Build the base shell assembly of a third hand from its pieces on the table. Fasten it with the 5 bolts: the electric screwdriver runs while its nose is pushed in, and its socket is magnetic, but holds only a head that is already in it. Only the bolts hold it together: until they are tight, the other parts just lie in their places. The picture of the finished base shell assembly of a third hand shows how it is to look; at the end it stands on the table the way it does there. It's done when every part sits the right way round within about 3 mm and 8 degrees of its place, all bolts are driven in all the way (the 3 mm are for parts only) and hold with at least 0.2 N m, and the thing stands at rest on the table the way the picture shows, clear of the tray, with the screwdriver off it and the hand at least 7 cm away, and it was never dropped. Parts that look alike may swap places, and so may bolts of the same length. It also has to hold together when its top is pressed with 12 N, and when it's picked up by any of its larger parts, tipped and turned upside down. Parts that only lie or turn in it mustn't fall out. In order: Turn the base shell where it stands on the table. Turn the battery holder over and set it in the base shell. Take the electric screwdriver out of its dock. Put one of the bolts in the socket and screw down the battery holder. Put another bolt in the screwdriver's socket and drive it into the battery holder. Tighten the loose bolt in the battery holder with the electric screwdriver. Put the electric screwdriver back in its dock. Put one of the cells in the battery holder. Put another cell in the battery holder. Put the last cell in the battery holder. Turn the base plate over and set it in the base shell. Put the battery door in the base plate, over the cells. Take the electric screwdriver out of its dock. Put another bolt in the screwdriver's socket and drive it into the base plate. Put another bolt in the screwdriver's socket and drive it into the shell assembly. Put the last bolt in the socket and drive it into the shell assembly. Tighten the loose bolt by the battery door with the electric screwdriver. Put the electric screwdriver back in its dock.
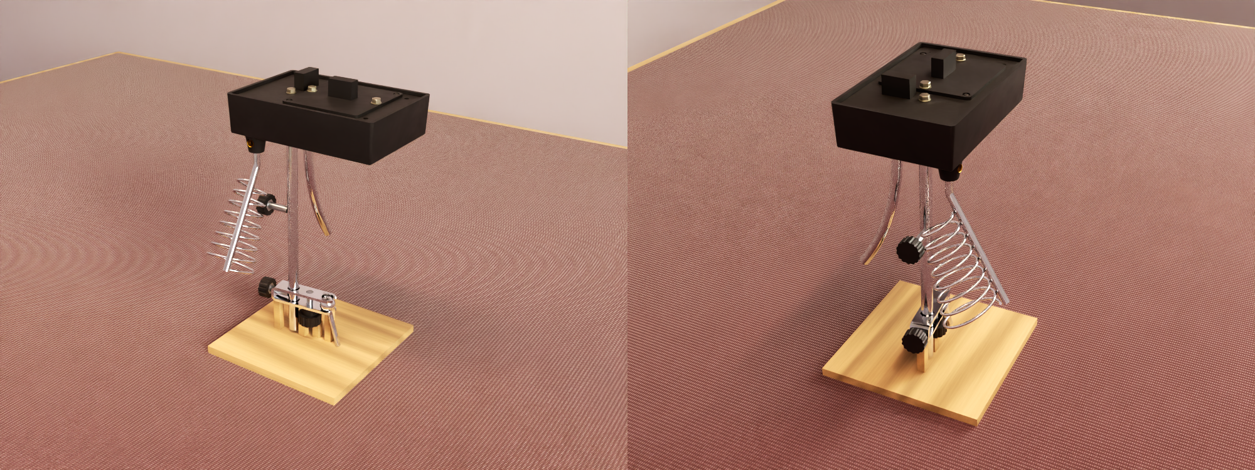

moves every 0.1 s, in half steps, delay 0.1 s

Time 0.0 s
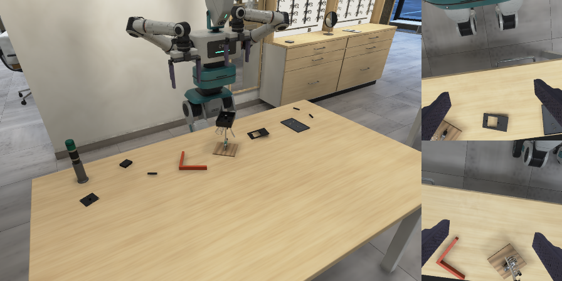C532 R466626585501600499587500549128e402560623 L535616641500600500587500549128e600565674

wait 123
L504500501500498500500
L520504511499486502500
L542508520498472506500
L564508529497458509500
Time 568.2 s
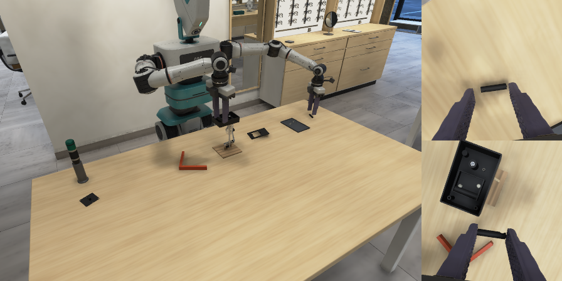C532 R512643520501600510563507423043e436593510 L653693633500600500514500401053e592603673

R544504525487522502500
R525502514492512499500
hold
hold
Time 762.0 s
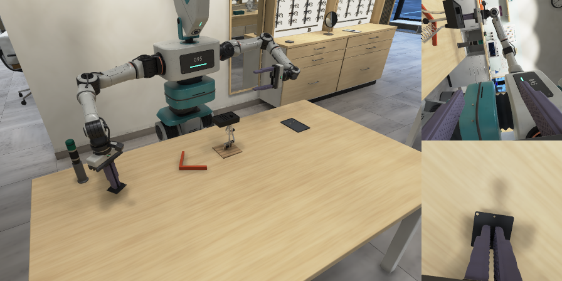C532 R403685459506600502455504411006e367601526 L556630608410500457500400500085e583597695

R602478523502480494500
R599474524502482494500
R600468529501482496500
R599466532501480496500e532484479
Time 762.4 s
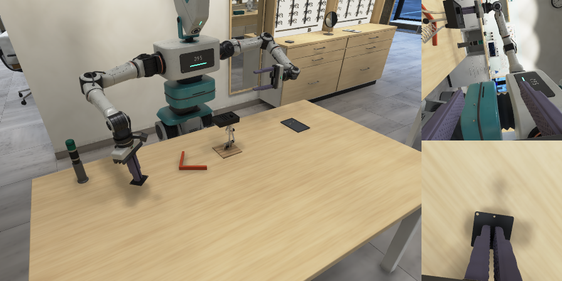C532 R426680464509600504469506405006e373599522 L556630608410500457500400500085e583597695

R598466536501480496500 Le499506502
R597468538501480496500e539484477
R594468539501480498500 Le499504502
R594466539501480498500e549480478 L500500500500500500500
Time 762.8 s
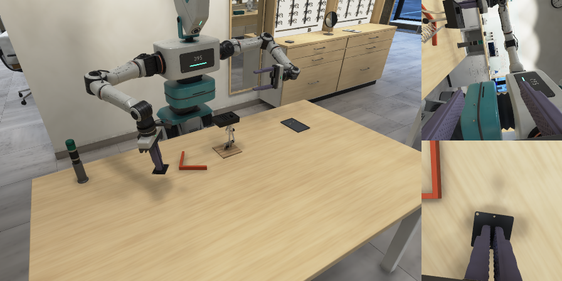C532 R448672472510599505485507401006e380597517 L556630608410500457500400500085e583597695

R589470542500480500500
R588464539498480499500
R586468545500480500500
R585470549500478500500
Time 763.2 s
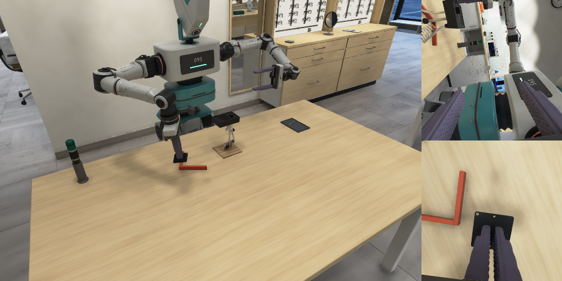C532 R468665481509599506500506400006e392593513 L556630608409500457500400500085e582598696

R584472551498478499500
R586472553497480501500e566476490
R582470557497480501500
R582468558497478501500
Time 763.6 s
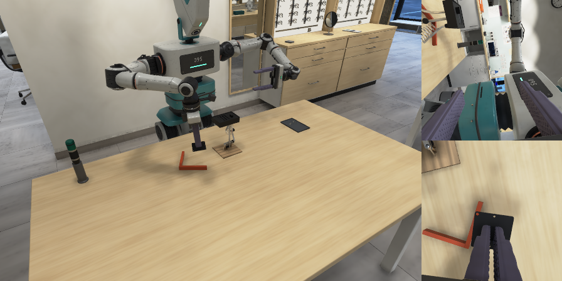C532 R487658493507600506516505401006e406589509 L556630608409500458500400500085e582598695

R579466560495478503500
R579462562495478503500
R579464566495478503500
R577466565494476504500
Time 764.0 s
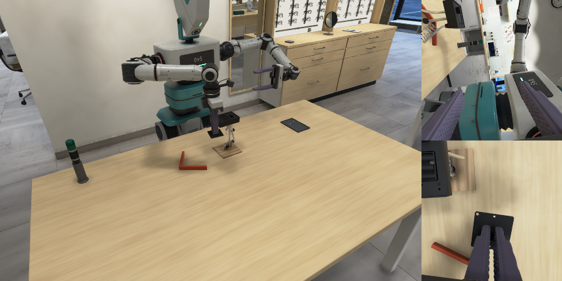C532 R508650509504600503535502406006e428583511 L556630608409500458500400500085e582598695

R575470560494478504500e586472526
R569474554495480503500
R551480542496484501500
R530486529497490501500
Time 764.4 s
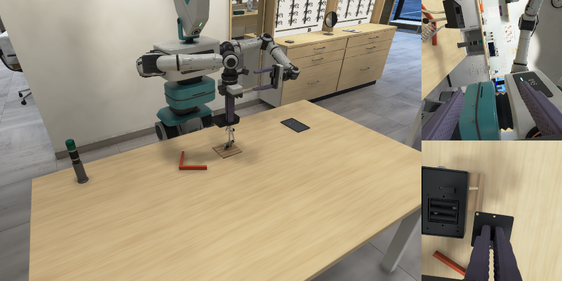C532 R521644520500600500547499412006e442578515 L556630608409500458500400500085e582598695

R513494513
hold
hold
hold
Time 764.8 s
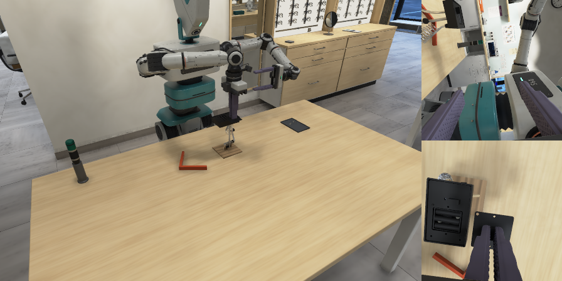C532 R524643523500600499550499413006e447577517 L556630608409500457500400500085e582598695

hold
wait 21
R496500507
R487500521
R476500534497500501500
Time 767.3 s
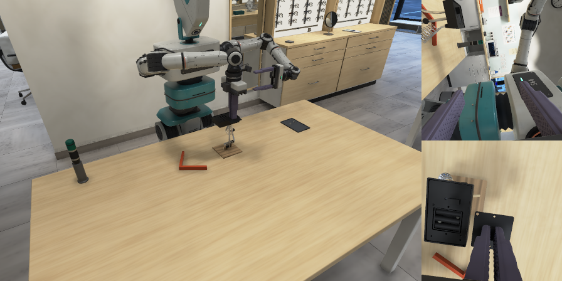C532 R523643523500600499550499413006e447577517 L556630608410500457500400500085e582598695

R470500545499500502500
R469500551
R469502551
R471504543499500502500
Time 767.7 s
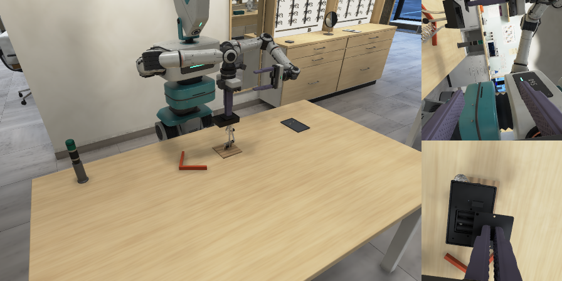C532 R517643534500600498550499413006e442575516 L556630608410500457500400500085e582598695

R482510528
R492516512
R497520503502500501500
R500518500
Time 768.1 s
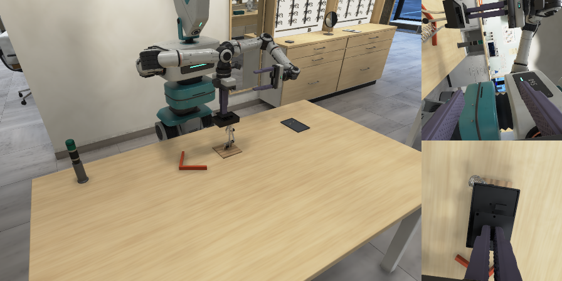C532 R513646539499600498550499413006e441576516 L556630608410500457500400500085e582598695

R500512500
hold
hold
hold
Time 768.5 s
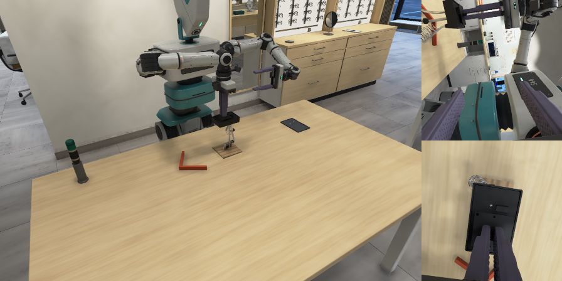C532 R513648539499600498550499413006e441577515 L556630608410500457500400500085e582598695

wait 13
R501500503
R501500504
R501500504
hold
hold
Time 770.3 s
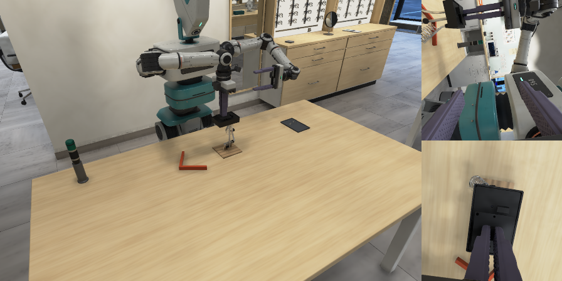C532 R513648540499600498550499413006e441577515 L556630608410500457500400500085e582598695

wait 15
R500504500
R500506500
R498508499501500498500
R498508499
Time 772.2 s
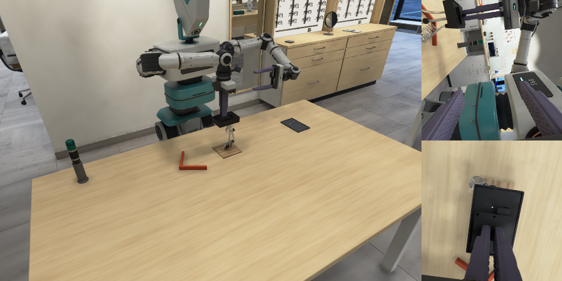C532 R513649540499600498550499413006e441577515 L556630608410500457500400500085e582598695

R500506500
R500504500
hold
R500502500
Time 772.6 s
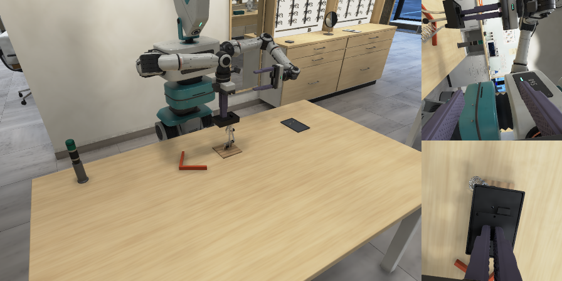C532 R513650540500600498550499413006e441578515 L556630608410500457500400500085e582598695

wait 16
R500502500500500500514
R500502500500500500507
hold
R500500500
hold
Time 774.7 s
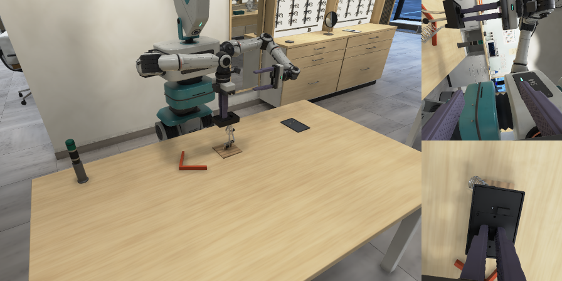C532 R513650540500600498550499413020e441578515 L556630608410500457500400500085e582598695

hold
hold
hold
R500492500
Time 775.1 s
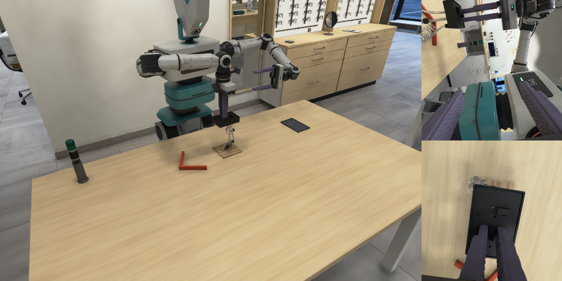C532 R513650540500600498550499413013e441578515 L556630608410500457500400500085e582598695

R500478500
R497466497e496478507
R492460491
R489458490
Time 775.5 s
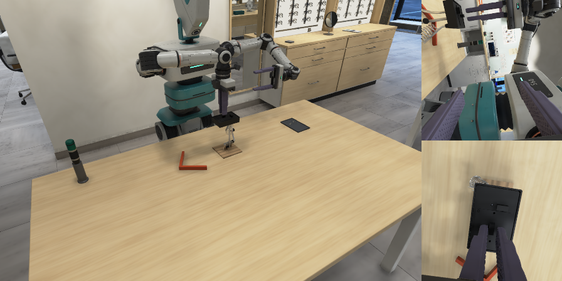C532 R513644539500600498550499413013e439574516 L556630608410500457500400500085e582598695

R485462493
R489474496
hold
hold
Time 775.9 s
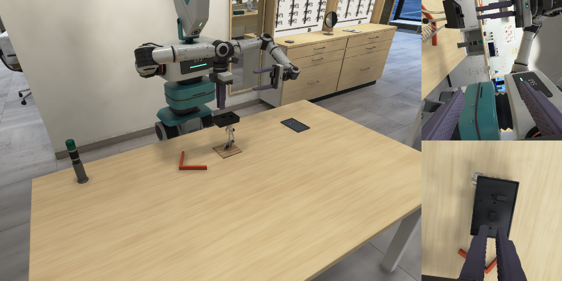C532 R510638538500600498550499413013e437572516 L556630608410500457500400500085e582598695

R500500500
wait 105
R497500497500500500505
R482498486
R461496472500500500514
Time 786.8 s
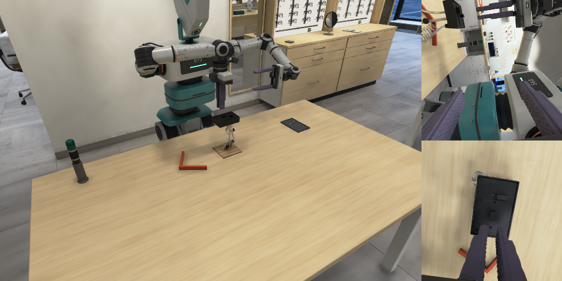C532 R510638538500600498550499413013e436572516 L556630608410500457500400500085e582598695

R436490458
R418488448500502500513
R414488442499506502500e408506491
R416492441499508502506
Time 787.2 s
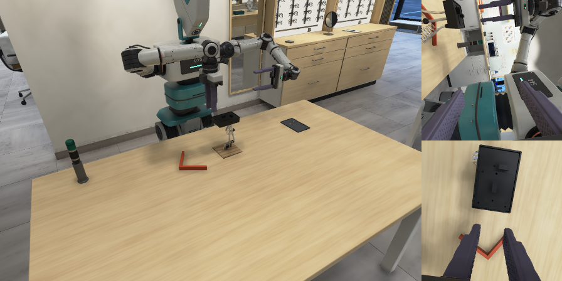C532 R495636528500600498549498413035e417574512 L556630608410500457500400500085e582598695

R416496441499514502500
R414498440499520502505
R413504438499524502500
R413510438500528500503e418520517
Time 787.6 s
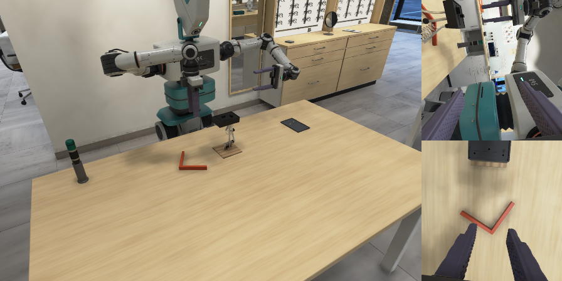C532 R478635516500600498540498408046e402577513 L556630608410500457500400500085e583598695

R415512438500532500500
R417512439499536502503
R417514439499536502500
R415514438499536502504
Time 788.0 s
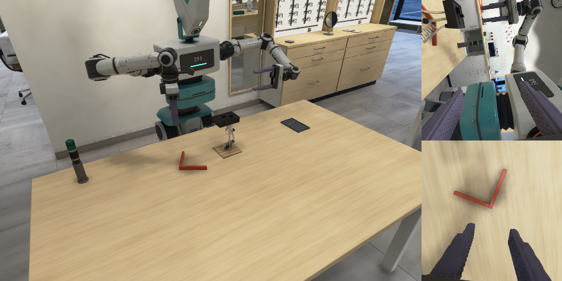C532 R457638500500600499513499401052e381584519 L556630608410500457500400500085e583597695

R413514438499536502500
R413514438499536502503
R415512438500536500500
R415510438500536500503
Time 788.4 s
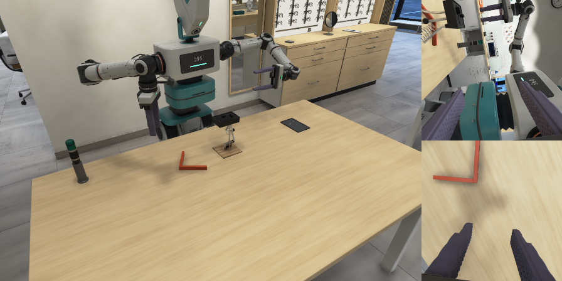C532 R437641486499600499485499401059e371590524 L556630608410500457500400500085e583597695

R417514439499536502500
R417516439497536501503
R418512443497536501500
R418508450499536502500
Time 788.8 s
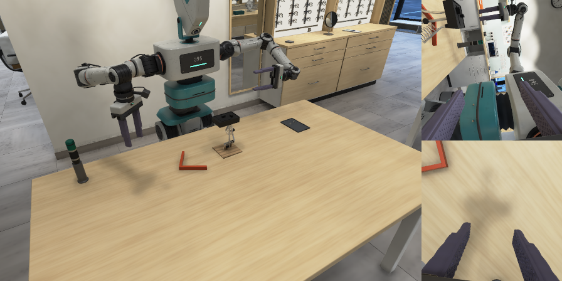C532 R420644474499600500462499408065e367593527 L556630608410500457500400500085e583597695

R416508460499538502500
R418508473497538501504
R417504490497538501500
R417500504499540502500
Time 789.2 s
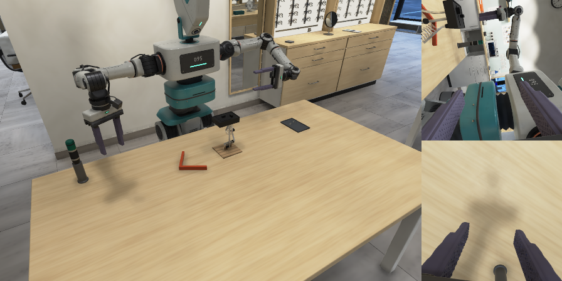C532 R401645465499600500437499422069e364595530 L556630608410500457500400500085e583597695

R417500517500540500500
R419498528498542499500
R417494540499542502500e464530547
R416492550501542503500
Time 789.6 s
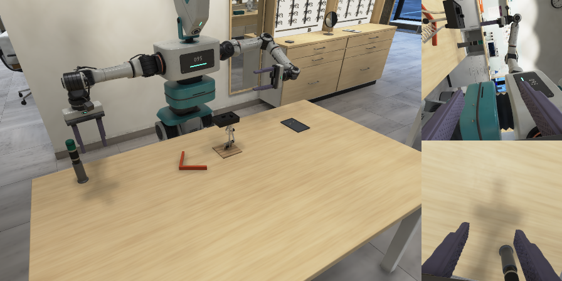C532 R382645468499600500416499446069e356599538 L556630608410500457500400500085e583597695

R417494555502544501500e469538551
R418496557500544500500 Le501494498
R421496556500542500500
R426496553502538501500
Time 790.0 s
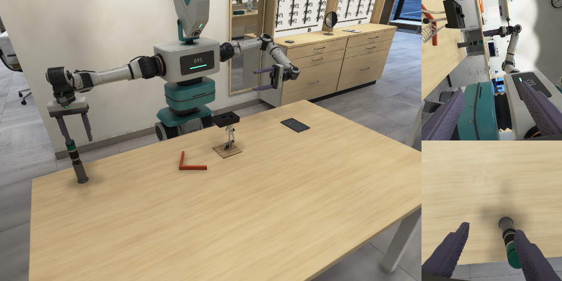C532 R363644480499600500403499477069e349606550 L556630608410500457500400500085e582598696

R440498541502530501500e482502541
R462496527501520503500
R483496513
R495498503500502500500
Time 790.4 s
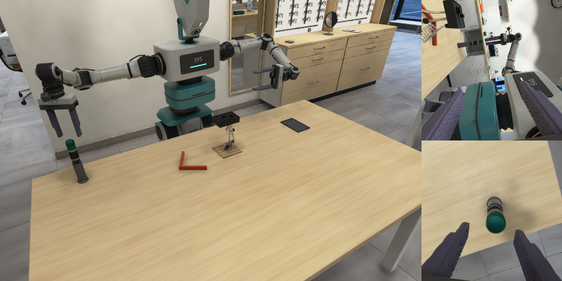C532 R349643490499600500400499500069e345607559 L556630608410500457500400500085e582598695

hold
hold
hold
hold
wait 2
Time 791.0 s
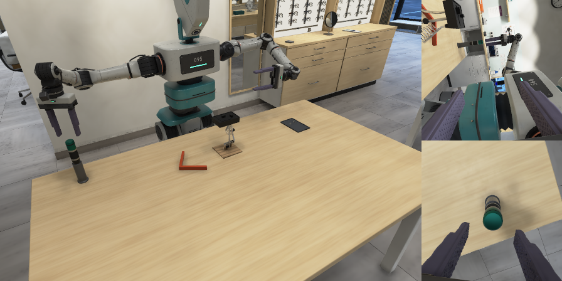C532 R349643490499600500400499501069e345607560 L556630608410500457500400500085e582598695

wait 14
R499508496
R498526487e499486502
R499544483e496478507
R498558487
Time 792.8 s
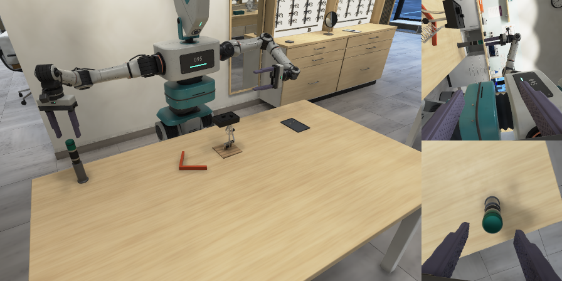C532 R349645489499600501400499501069e345606560 L556630608409500457500400500085e583597695

R497562495
R501562498
R499564502
R500562500
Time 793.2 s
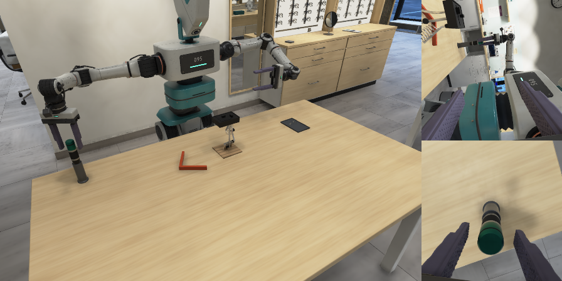C532 R348659487499600501400499501069e344604562 L556630608410500457500400500085e583597695

R498556499
R500546500
R500534500
R500516500
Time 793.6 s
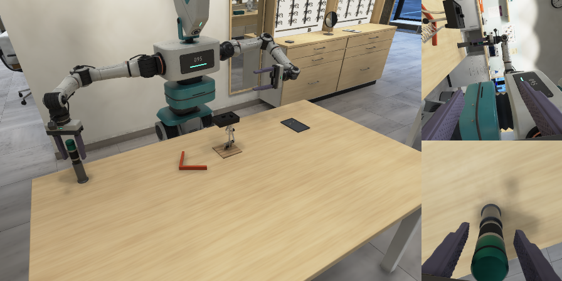C532 R348671487499600501400499501069e343604563 L556630608410500457500400500085e583598695

hold
hold
R500498500500500500460
R500500500500500500460
R500500500500500500460
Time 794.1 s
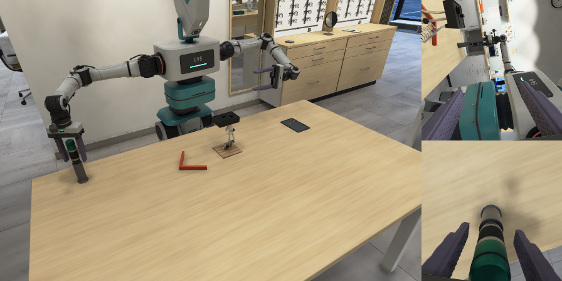C532 R348673487499600501400499501069e343604564 L556630608410500457500400500085e583598695

hold
hold
R500500500500500500460
R498500499500500500490
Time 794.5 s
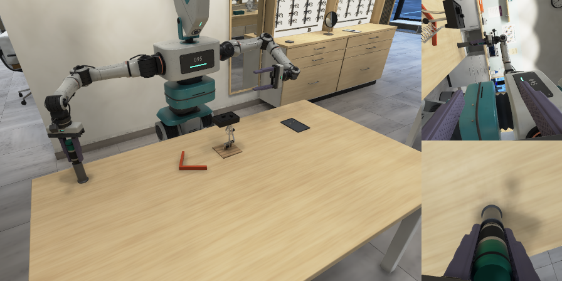C532 R348673487499600501400499501034e343604564 L556630608410500457500400500085e583598695

R498500499500500500490
R498500499500500500490
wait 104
L500500500500500500496
R498488499 L506508500509500499500
R500466500 L516524501523498495488
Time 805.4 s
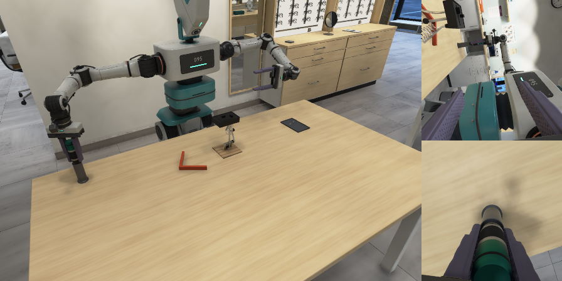C532 R348673487499600501400499500034e343604563 L556631608409501457500400499085e583598695

R502448501 L530540499539496490500
R502438501 L541554497555494487479
R503434499 L548564495564490485500
R503432497e505500485 L552566496564484483491
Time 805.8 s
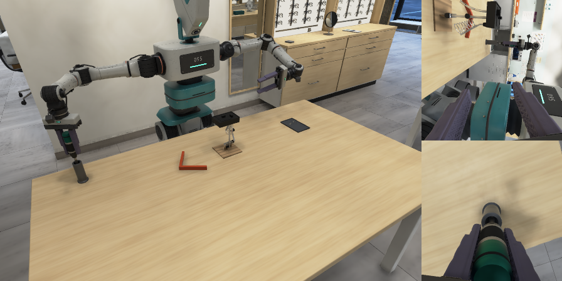C532 R348660487499600500400499501034e343603563 L565642607413526459492409459064e583600694

R503428499 L555568499565478481500
R501424503e504480489 L559568500566474480492
R511432497499498502500e505470485 L561568499562470478500e506518489
R530448485499494502500e508470475 L562568497560466478491
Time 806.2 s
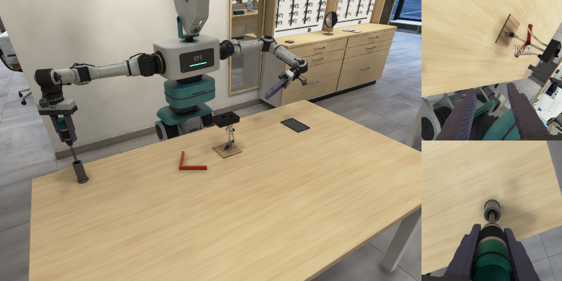C532 R349646487499600500400499501034e344601561 L576655607425554463491436424047e584601692

R554474471502486501500 L560568497557462479500e507528485
R573498452500480500500e524494447 L562560497552458475492
R581514447500478500500 L557564500550456475500
R586512442500478500500 L556562502547454471491
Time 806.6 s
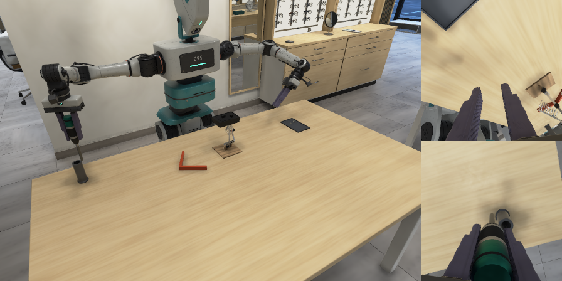C532 R362642479498600501401498489034e348598552 L590670606446580472510473404030e586606689

R586510444500478500500e541510433 L558564502544450470500
R585506446498478499500 L563562500540448469492
R585504454498478499500 L562558497533448469500
R589506466501478498500e544510449 L558552496530450468497
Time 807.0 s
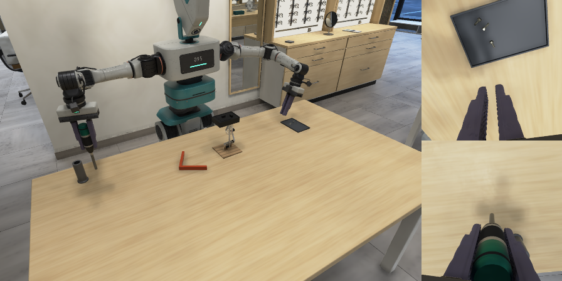C532 R381645467498600500404499472034e357599537 L603684606474595486543498410013e587612685

R590506477501480498500 L546544500522458471500e506520477
R588502483499480497500e540508463 L534532500514468477500
R589498493499482496500 L520518502507482485500e502504492
R591494505501482496500 L506508502504494495500
